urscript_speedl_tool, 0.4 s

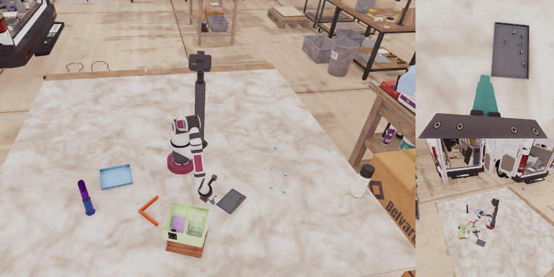R 67 1272 1051, 26 91 32, 77 0 -64, 0. Camera 1292, 2 63 78, 100 -3 0

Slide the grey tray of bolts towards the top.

speedl(in_tool([0.008, 0.001, -0.009, 0.00, -0.06, 0.00]), a=5)
rq_move(210)
